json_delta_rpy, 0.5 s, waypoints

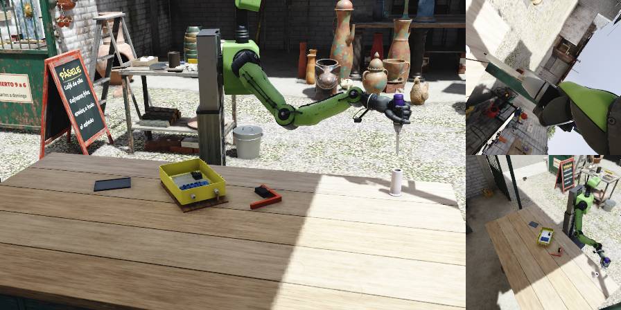R 662 -635 1072, 30 -95 -9, 95 31 -6, 0, tips 37 64 102, 20 34 73, 6 34 72, -9 30 68. Base. Camera 155 -2298 1590, -7 93 -37, 100 6 -3

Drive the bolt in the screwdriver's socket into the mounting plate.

{"arm": {"position": {"x": -2.4, "y": -0.6, "z": 6.4}, "rotation": {"roll": 0.4, "pitch": 0.3, "yaw": -0.5}, "thumb": {"thumb_x": -2.9, "thumb_y": 9.8, "thumb_z": -5.5}, "index": {"index_x": 1.8, "index_y": 10.0, "index_z": -19.0}, "middle": {"middle_x": -0.2, "middle_y": 7.5, "middle_z": -18.5}, "ring": {"ring_x": -0.8, "ring_y": 9.0, "ring_z": -20.0}}, "base": {"forward": 0.0, "left": 0.0, "turn_left": -0.1}}
